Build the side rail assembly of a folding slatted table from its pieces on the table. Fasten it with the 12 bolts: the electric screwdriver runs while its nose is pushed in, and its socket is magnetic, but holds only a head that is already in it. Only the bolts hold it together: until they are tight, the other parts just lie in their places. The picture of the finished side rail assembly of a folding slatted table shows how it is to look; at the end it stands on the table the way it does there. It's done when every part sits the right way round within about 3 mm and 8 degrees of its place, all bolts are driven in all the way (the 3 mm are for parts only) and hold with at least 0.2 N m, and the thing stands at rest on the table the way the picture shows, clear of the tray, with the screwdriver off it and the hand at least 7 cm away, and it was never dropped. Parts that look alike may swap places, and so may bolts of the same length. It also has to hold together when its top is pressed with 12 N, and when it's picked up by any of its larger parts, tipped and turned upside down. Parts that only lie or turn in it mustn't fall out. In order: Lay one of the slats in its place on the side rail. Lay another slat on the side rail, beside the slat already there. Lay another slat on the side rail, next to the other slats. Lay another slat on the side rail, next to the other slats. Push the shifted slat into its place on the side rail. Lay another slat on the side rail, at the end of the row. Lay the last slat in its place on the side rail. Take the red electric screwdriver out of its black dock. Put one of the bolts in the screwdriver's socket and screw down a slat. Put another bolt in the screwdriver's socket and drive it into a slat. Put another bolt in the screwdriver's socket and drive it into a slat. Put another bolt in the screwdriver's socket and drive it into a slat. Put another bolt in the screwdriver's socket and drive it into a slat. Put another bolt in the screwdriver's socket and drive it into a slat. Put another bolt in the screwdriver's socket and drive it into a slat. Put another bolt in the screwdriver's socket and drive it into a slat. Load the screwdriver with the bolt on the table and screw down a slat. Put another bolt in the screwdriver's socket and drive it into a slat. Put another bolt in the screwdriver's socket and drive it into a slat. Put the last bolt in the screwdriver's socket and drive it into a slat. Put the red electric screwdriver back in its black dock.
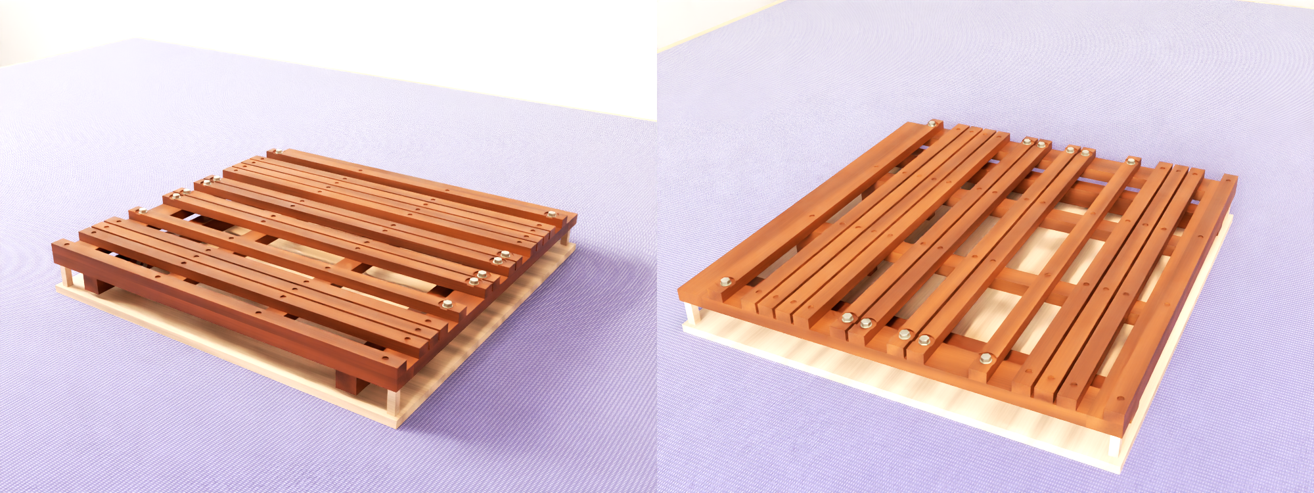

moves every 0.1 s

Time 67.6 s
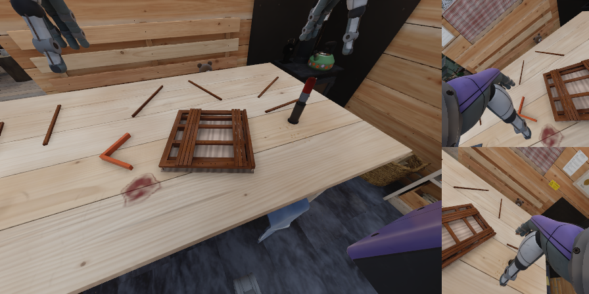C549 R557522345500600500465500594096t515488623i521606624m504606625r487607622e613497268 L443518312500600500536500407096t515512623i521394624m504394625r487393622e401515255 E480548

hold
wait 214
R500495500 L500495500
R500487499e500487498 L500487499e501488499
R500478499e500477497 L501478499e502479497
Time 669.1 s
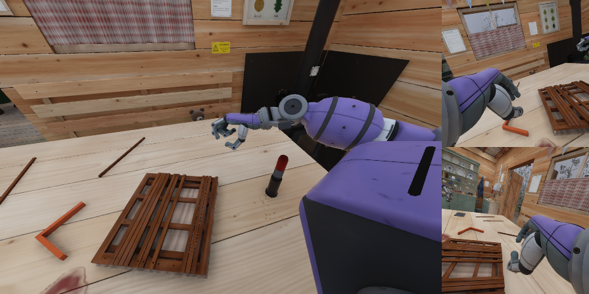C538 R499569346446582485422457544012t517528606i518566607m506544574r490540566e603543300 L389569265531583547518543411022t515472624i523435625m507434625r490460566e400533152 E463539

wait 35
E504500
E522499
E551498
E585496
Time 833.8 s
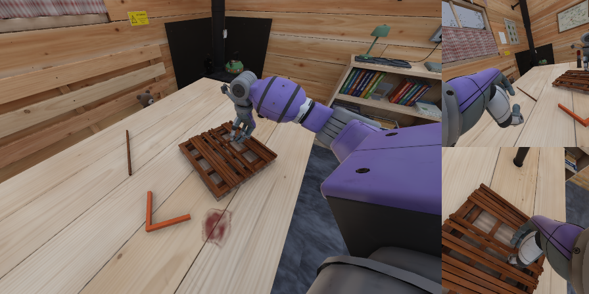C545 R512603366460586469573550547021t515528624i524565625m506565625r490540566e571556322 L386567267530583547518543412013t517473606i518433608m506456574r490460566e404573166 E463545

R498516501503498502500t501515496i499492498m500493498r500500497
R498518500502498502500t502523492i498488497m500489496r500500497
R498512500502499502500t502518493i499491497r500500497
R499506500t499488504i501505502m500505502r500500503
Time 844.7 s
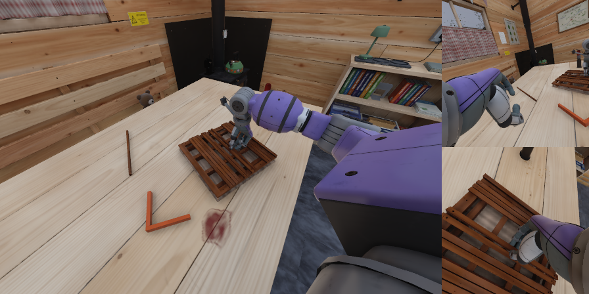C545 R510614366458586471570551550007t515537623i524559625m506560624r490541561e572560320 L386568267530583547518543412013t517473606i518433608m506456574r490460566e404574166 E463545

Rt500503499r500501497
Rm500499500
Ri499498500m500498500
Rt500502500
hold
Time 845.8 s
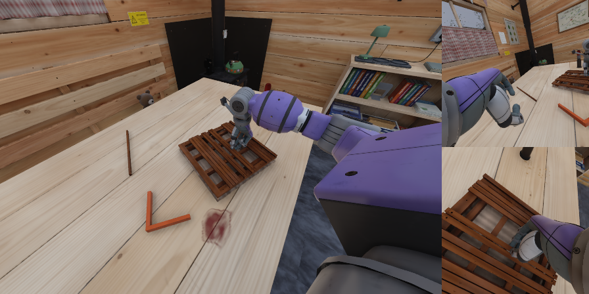C545 R510614366458586471570551550000t515542622i523556625m506557624r490542559e572560320 L386568267530583547518543412013t517473606i518433608m506456574r490460566e404574166 E463545

Ri500498500m500498500
Rt500501500
hold
Rt500502500m500498499
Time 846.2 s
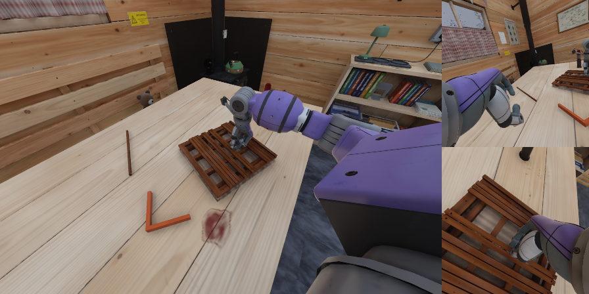C545 R510614366458586472570550550000t515541623i523555625m506556625r490542559e572560320 L386568267530583547518543412013t517473606i518433608m506456574r490460566e404574166 E463545

Rt501504499i500498499m500498499
Rt500503499
R499502499
hold
Rt500502500
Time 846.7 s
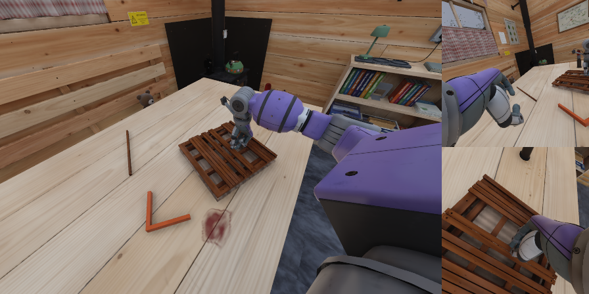C545 R510614366458586471570551550000t515542622i523554624m506555624r490542559e572560320 L386568267530583547518543412013t517473606i518433608m506456574r490460566e404574166 E463545

hold
hold
hold
hold
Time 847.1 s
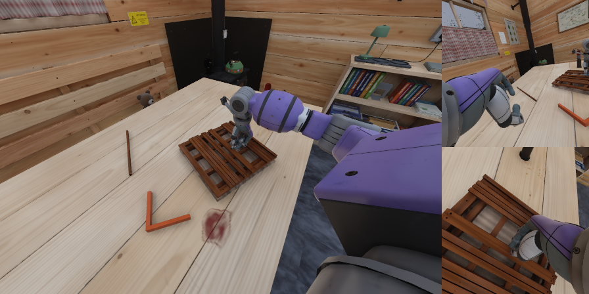C545 R510613366458586471570551550000t515543623i523554624m506555624r490542559e572560320 L386568267530583547518543412013t517473606i518433608m506456574r490460566e404574166 E463545

Rt501502499i500499500
hold
hold
hold
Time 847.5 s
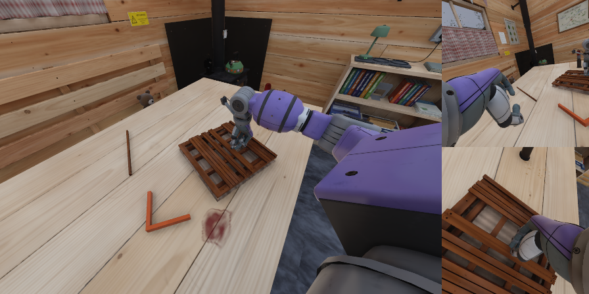C545 R510613366458586471570551550000t515543622i523553624m506555624r490542559e572560320 L386568267530583547518543412013t517473606i518433608m506456574r490460566e404574166 E463545

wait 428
Rt500501500r500500501
Rt500498501i500502501m500501501r500499504
Rt500493502i500505501m500504501r500499506
Rt500492502r500499506
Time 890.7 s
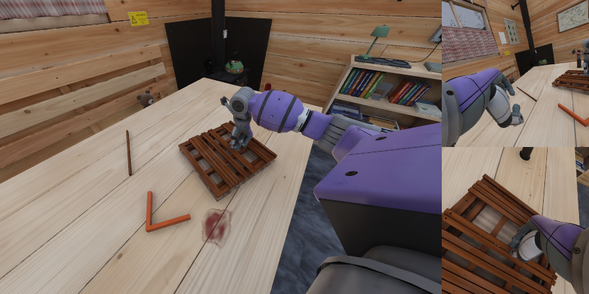C545 R510614366458586471570551550002t515539624i523557625m506557625r490540564e572560320 L386568267530583547518543412013t517473606i518433608m506456574r490460566e404574166 E463545

hold
hold
R500500500t500498500i501502500m500502500
hold
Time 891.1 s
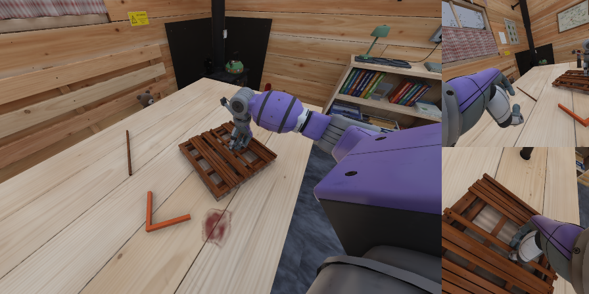C545 R510614366458586471570551550010t515534625i524559625m506559625r490540566e572560320 L386568267530583547518543412013t517473606i518433608m506456574r490460566e404574166 E463545

hold
hold
Rt500499500i500502500m500501500
R501499501i499500500
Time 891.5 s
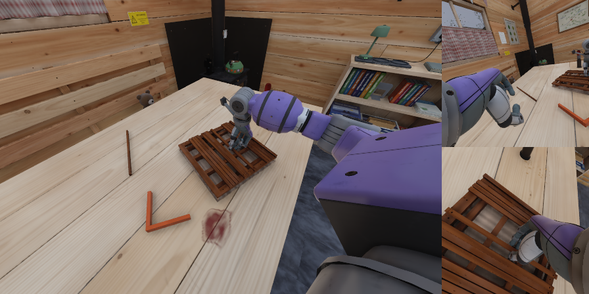C545 R510614366458586471570551550013t515533624i524561625m506561625r490540566e572560320 L386568267530583547518543412013t517473606i518433608m506456574r490460566e404574166 E463545

Rt500498500i500502500m500502500
R500498500i500501500
R500496500
R501492500
